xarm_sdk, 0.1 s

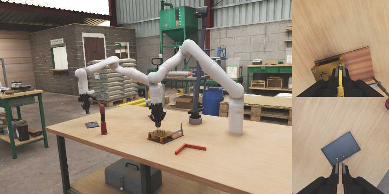R 482 -713 881, -5 7 -100, 88 47 -1, 7. L 391 -69 848, -4 1 -100, -93 38 4, 7. Camera 1568 829 1297, -75 -63 -18, -64 77 -5
right.set_servo_cartesian([481.8, -712.8, 880.9, -179.2, -4.8, 118.1])
right.set_gripper_position(68)
left.set_servo_cartesian([390.6, -68.7, 848.0, 177.6, -0.5, -112.0])
left.set_gripper_position(68)

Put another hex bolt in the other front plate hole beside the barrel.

right.set_servo_cartesian([481.9, -735.2, 841.0, -179.5, -1.2, 121.1])
right.set_gripper_position(84)
left.set_servo_cartesian([390.5, -68.8, 847.9, 177.6, -0.5, -112.1])
left.set_gripper_position(0)
